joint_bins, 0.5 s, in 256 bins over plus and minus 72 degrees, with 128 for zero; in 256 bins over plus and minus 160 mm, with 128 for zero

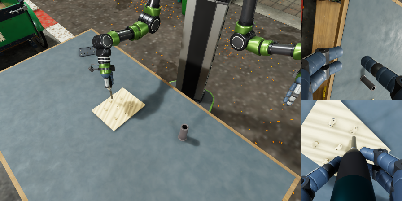R joints 15 13 92 29 -75 136, 593 -296 154, 2 3 -100, -87 -50 -3, 20, tips 0 -19 145, 12 19 146, -12 17 145. L joints 68 1 112 70 -86 114, 400 542 257, 54 -8 -84, 82 -15 55, 26, tips 0 22 146, 12 -21 147, -12 -21 147. Torso joints 698. Base. Camera 1194 251 992, -56 -28 -78, -44 90 0

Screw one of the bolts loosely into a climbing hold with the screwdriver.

128 128 128 128 128 128 11 128 128 128 128 128 128 128 128 128 128 128 128 128 128 128 52 128 128 128 128 128 128 128 128 128 128 128 128 128
